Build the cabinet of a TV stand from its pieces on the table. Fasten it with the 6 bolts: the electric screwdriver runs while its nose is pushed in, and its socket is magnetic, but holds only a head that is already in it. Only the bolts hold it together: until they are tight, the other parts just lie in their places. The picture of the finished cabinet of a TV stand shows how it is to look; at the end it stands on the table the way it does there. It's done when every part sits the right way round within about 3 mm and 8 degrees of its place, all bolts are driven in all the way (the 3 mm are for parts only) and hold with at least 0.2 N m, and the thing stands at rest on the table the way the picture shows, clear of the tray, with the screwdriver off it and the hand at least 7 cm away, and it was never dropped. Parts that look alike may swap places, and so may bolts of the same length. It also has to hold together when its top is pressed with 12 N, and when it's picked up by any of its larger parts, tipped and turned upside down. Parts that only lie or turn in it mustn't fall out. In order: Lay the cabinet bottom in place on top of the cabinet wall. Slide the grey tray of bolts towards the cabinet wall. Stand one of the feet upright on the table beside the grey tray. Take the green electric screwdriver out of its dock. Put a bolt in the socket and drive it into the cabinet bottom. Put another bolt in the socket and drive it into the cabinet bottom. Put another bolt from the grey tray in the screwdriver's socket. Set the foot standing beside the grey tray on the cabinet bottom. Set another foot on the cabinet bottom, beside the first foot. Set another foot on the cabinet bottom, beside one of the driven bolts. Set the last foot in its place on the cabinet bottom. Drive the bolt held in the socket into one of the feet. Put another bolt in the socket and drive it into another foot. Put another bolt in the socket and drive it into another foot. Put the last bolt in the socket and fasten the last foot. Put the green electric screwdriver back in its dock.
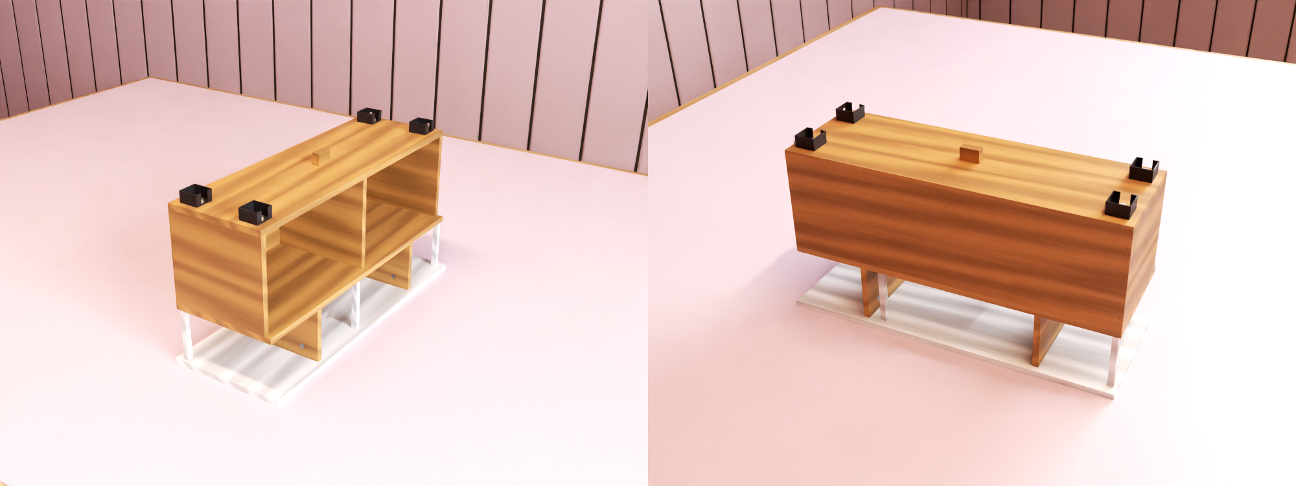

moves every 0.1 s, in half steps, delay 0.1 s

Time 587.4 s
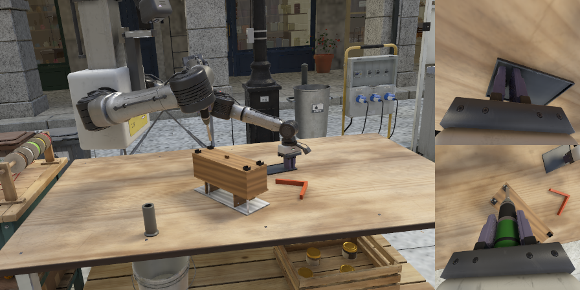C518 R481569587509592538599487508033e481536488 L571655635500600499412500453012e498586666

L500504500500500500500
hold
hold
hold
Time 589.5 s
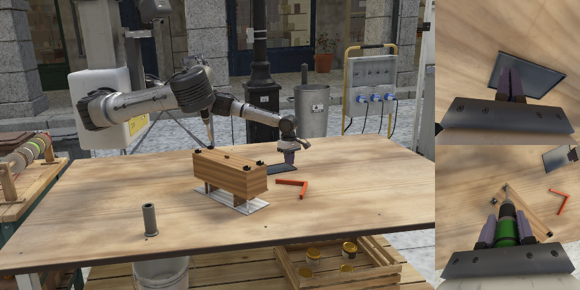C518 R481569587509592538599487508033e480536488 L570649636500600500413500451002e498583670

L424492524520446519500
L416494522523434525500
L414494512522428529500
L417496503519426532500
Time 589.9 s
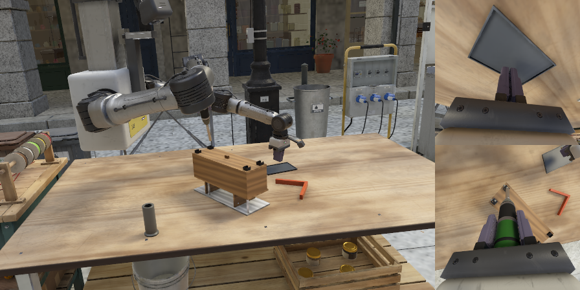C518 R481569587509592538599487508033e480536488 L556646640487599511435500424002e496581680

L421496496515426534500
L425496492511428535500e489514512
L430494483505428538500
L436494475499428538500
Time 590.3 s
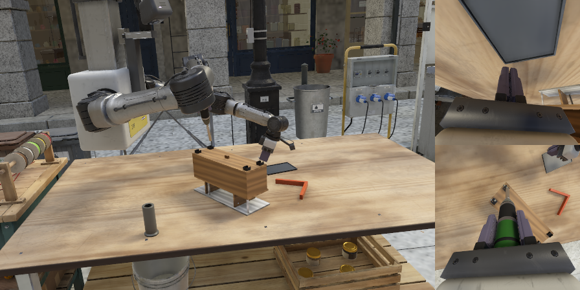C518 R481569587509592538599487508033e480536488 L540645640460591507483500402002e493584683

L443494467495426537500
L450492460492426537500
L457490453485428536500e471528536
R504496498 L461490446481428532500
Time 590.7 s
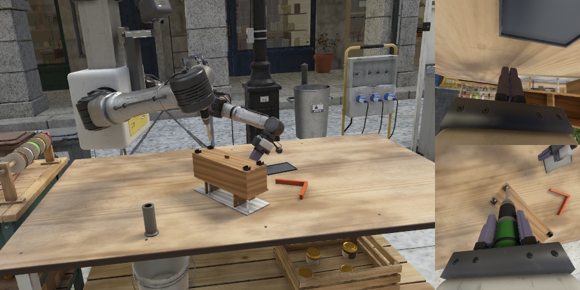C518 R481569587509592538599487508033e481536488 L528644633441577478534500406002e489589688

R520494494496500502500 L468488441478426529500
R542492488489500503500 L473488436474426527500
R573492481482500505500 L483486428469426523500
R597494482475500506500 L490486424468426519500
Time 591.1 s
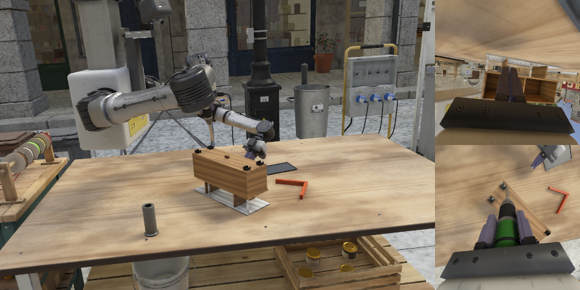C518 R485569586508593535599488509033e481536489 L521641621448559438576500436002e480596697

R610500492472502506500e521484553 L497486419465426513500e447542529
R613506506470502508500 L502484416463428509500
R608518520472502506500 L509484415465430505500
R597532529475502506500 L514484416468436502500
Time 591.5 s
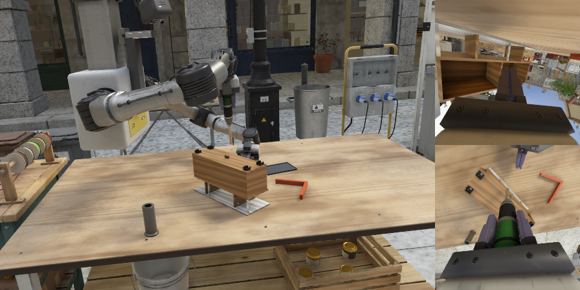C518 R507569584503599516599495510033e484533499 L520638604483536408598499482002e469605703

R570556528480502503500e524516576 L514486433475450501500
R541570520487500502500 L512492456483466498500
R520566511 L507496479491482497500
R507548504 L503498491
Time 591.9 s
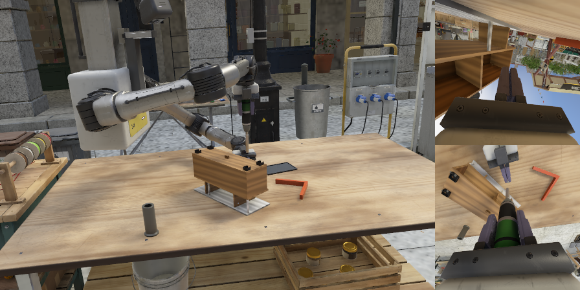C518 R522579590500600501600500509033e490537514 L523635591517519403598500517002e464614699

R501524501
R500506500
hold
hold
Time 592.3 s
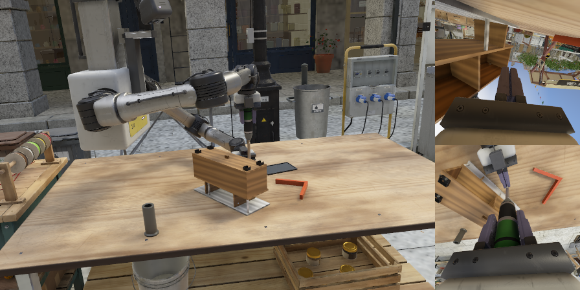C518 R523586590500600501600500510033e490541515 L523635590520517404598500520002e464614699

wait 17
R500504500
R499514501
R497518500
R499512501
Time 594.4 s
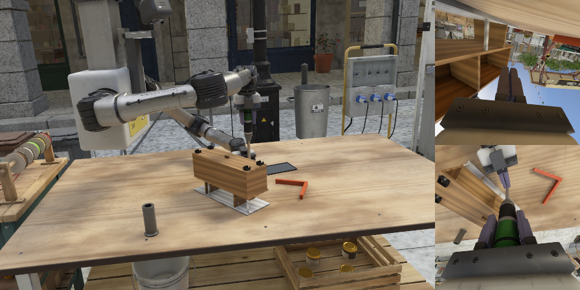C518 R523587590500600501600500510033e490541515 L523635590520517404598500520002e464614699

R500506500
hold
R500500500
hold
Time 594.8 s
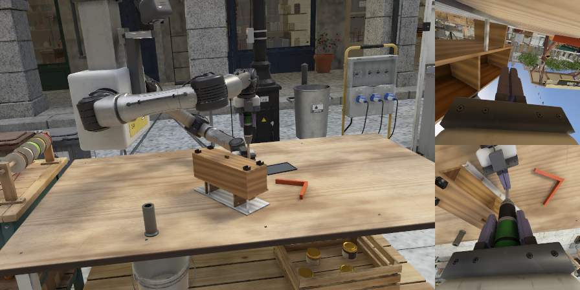C518 R522590590500600501600500510033e491543514 L523635590520517404598500520002e464614699

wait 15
R500500500499490501500
R501500501499476501500e500498503
R501500501500466500500
R500500500501462501500
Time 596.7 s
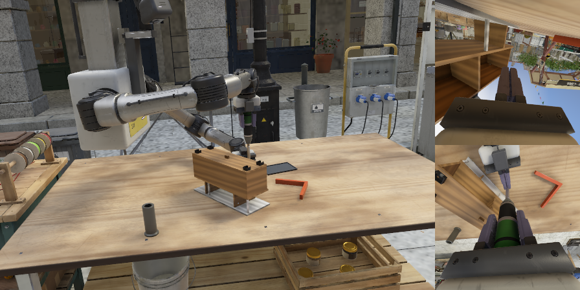C518 R522590591500600500598500521033e491543515 L523635590520518404598500520001e464614699

R500502500501462501500
R500500500500462500500
R500500500500472500500
R500500500500486500500
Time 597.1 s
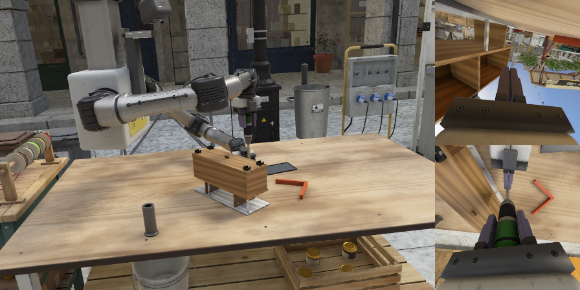C518 R522590591500600500589500546033e491544515 L523635590520518404598500520001e464614699

hold
hold
L500498500
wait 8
R500500500500498500500
R500500500500484500500e500496500
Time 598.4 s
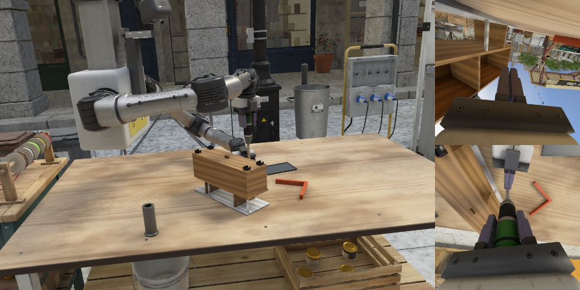C518 R522590591500600500587500549033e491544515 L523635590520518404598500520002e464614699

R500502500500470500500
R501502499500462500500
R500502500499462501500
R500500500499462501500
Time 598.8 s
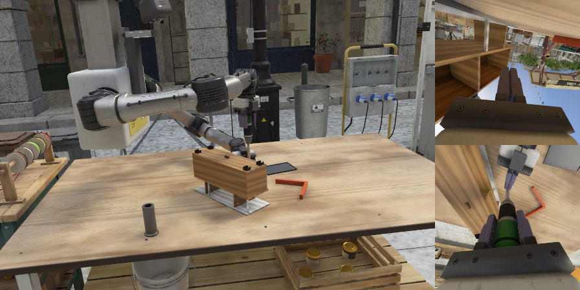C518 R522590591500600500575500566033e491544515 L523635590520518404598500520001e463614699

R500500500500464500500
R500500500500476500500
hold
hold
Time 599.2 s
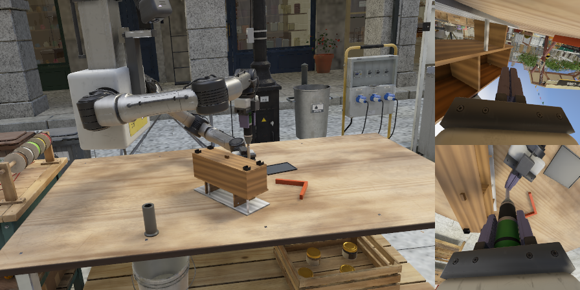C518 R522590591500600500559501581033e491545515 L523635590520518404598500520001e464614699

hold
hold
hold
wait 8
R501500499500496500500
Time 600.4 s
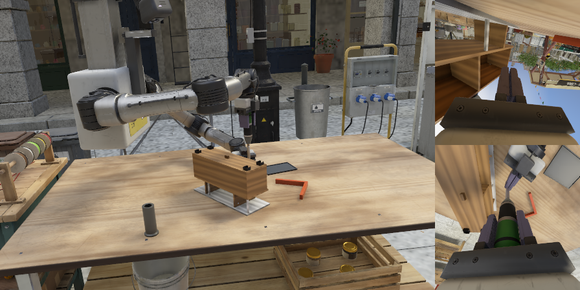C518 R522590591500600500559501580033e491545515 L523635590520518404598500520002e464614699

R500500500500484500500e500496500
R500500500500470500500
R500498500500462500500
R500498500499462501500
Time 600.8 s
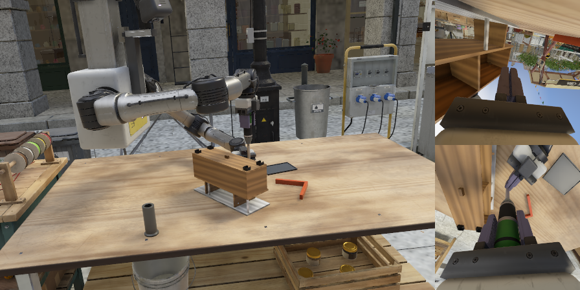C518 R522590591500600500547501588033e491544515 L523635590520517404598500520002e463614698

R500498500499462501500
R500498500500466500500
R500498500500478500500
hold
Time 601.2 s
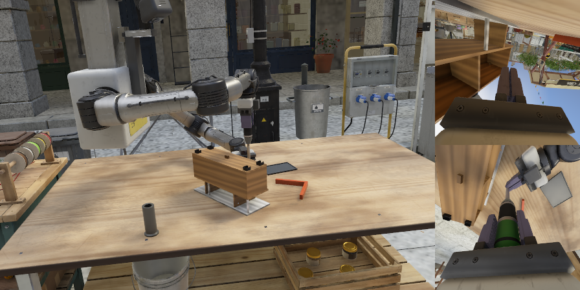C518 R522590591500600499523501597033e491546515 L523635590520517404598500520002e463614698

hold
hold
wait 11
R501498501500496500500
R501498501500482500500
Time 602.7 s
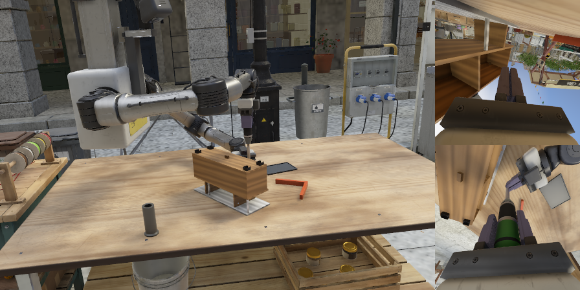C518 R522590591500600499522501598033e491546515 L523635590520517404598500520002e463614698

R500498500500468500500e499496501
R500496500500462500500
R500496500500466500500
R500494500500480500500
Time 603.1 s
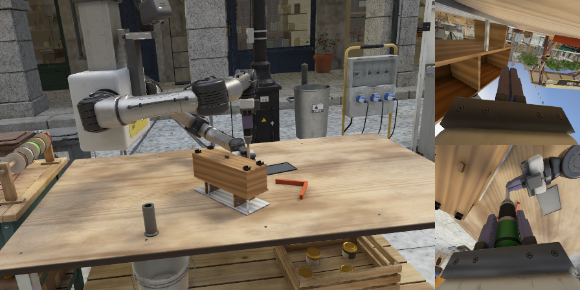C518 R522590591499600499500501600033e491546515 L523635590520517404598500520001e464615699

hold
R501498499
hold
hold
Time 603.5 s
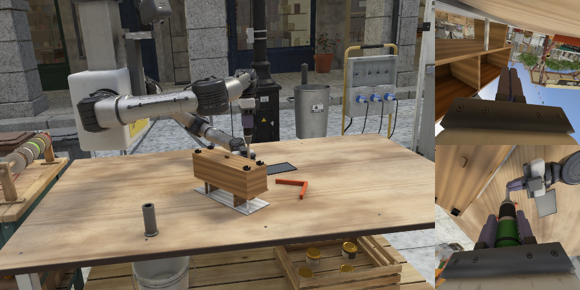C518 R522590591499600499494501600033e491546515 L523635590520517404598500520001e464615699

hold
hold
R500498500
hold
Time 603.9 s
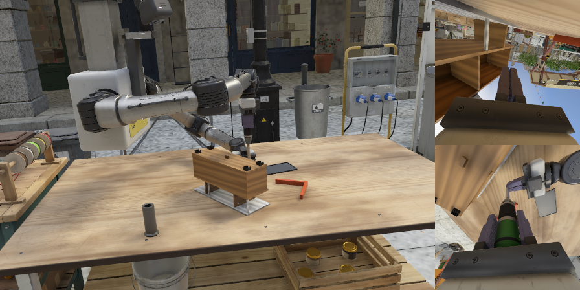C518 R522590591499600499494501600033e491546515 L523635590520517404598500520001e464615699

hold
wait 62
R500500500 L500500500500500500514
L500500500500500500508
hold
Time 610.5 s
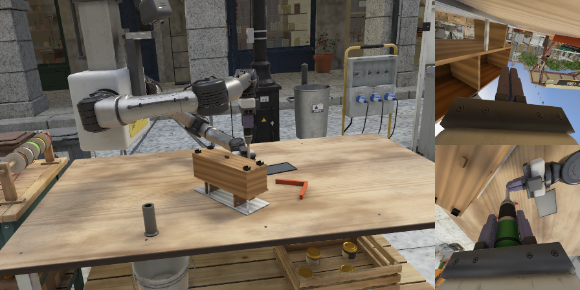C518 R522590591499600499494501600033e491546515 L523635590520517404598500520002e464615699

hold
hold
hold
R500490500 L500500506
R500476500 L498498517
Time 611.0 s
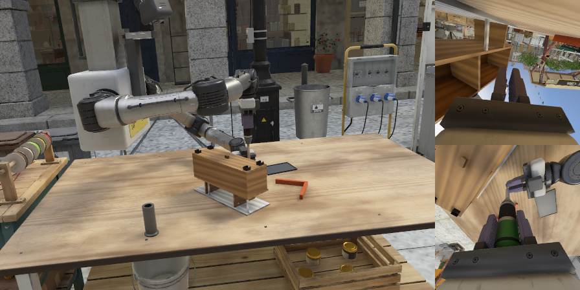C518 R522590591499600499494501600033e491546515 L523635590520517404598500520009e464615699

R503458494 L501496531
R505440483500504500500 L514494544
R509432462500512500500e489460471 L536494546
R514436430500520500500 L569498535
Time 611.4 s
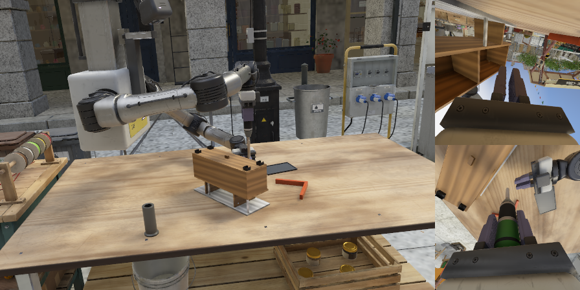C518 R522581588499600499496501600033e491542514 L524634597520517404598500520009e461614702

R519444408500526500500 L592500525
R520452398500528500500 L597502518
R519450402500530500500e469476434 L581500517e542496468
R516454405500530500500 L560500516
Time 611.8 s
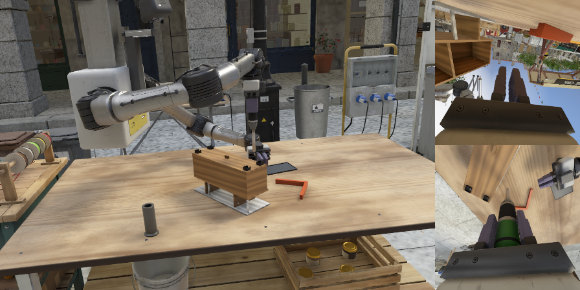C518 R526570569499600499515501599033e487536502 L542634603519517403598500520009e466613696

R515462412500526500500 L536500509
R512482423500522500500 L517498502
R509506445500516500500
R504528473500508500500e491510478
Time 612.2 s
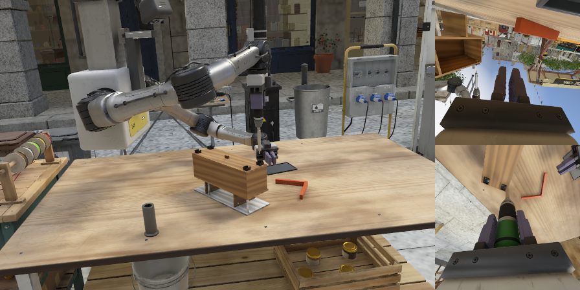C518 R530564552499600500533501594033e481534490 L549634604519517403598500520009e471613693

R503536494
R501530501
R501518501 L500502500
hold
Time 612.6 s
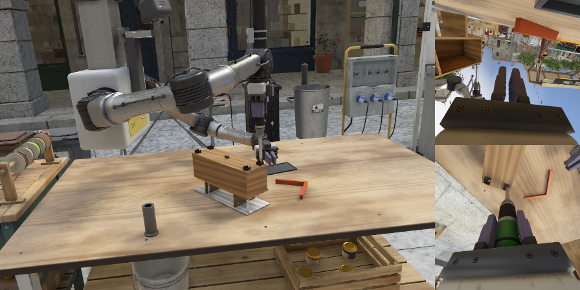C518 R530571551499600500535501594033e480537487 L549634605520517404598500520009e471612693

hold
hold
hold
hold
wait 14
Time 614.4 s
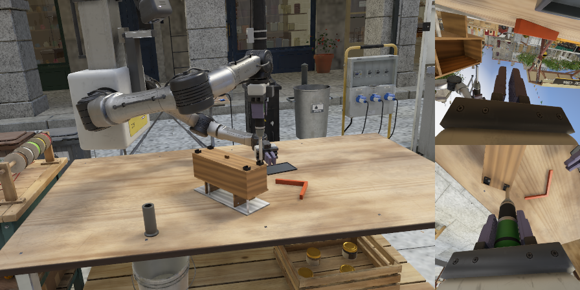C518 R530571551499600500535501594033e480537487 L548635605520517404598500520009e471613693

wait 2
R500502500
R500506500
R501506499
R501504499
R500502500
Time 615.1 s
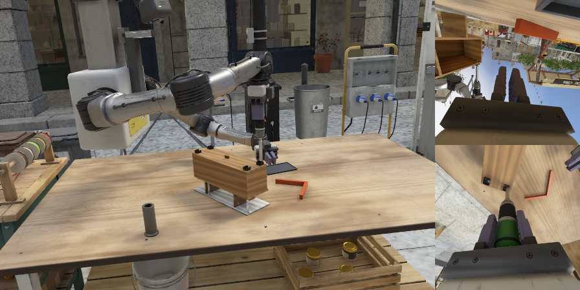C518 R530572550499600500535501594033e480538487 L548635605520517404598500520009e471613693

R500502500
hold
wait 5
R500500500
R500502500
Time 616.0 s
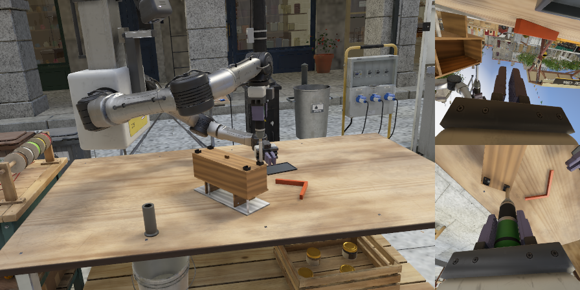C518 R530573550499600500535501594033e480538487 L548635605520517404598500520009e471613693

R500504500
hold
R500502500
hold
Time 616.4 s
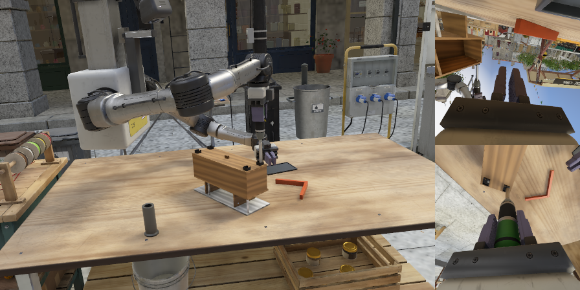C518 R530574551499600500535501594033e480539487 L548635605520517404598500520009e471613693

hold
R500500500
hold
R499504499
R500506500
R500508500
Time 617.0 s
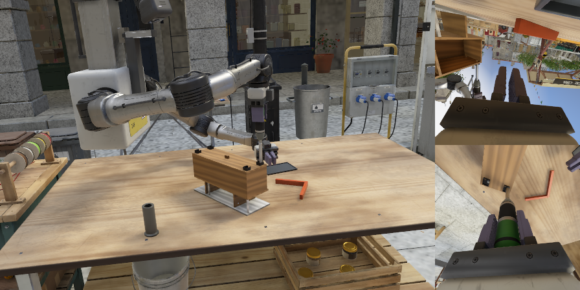C518 R530574550499600500535500594033e480539486 L549634605520517404598500520009e471612693

R499508501
R499510499
R499510499
hold
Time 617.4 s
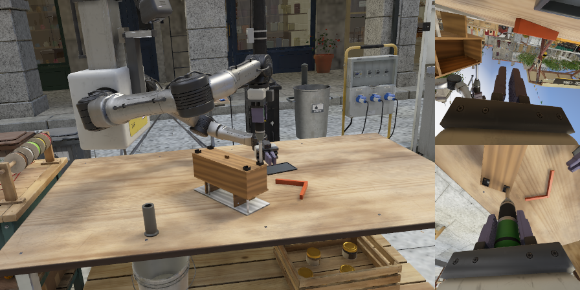C518 R530575550499600500535500594033e480539486 L549635605520517404598500520009e471612693

hold
R497510500
hold
R499508499
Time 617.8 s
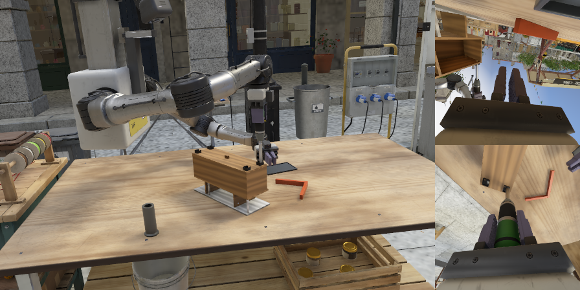C518 R530575551500600500535500594033e480540486 L549635605520517404598500520009e471613693

R500508500
hold
R499510501
R497508500
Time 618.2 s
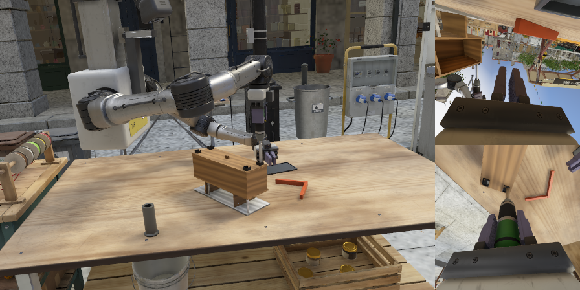C518 R530575551499600500535500594033e480540486 L549635605520517404598500520009e471613693

R499508499
hold
R500508500
R497508500
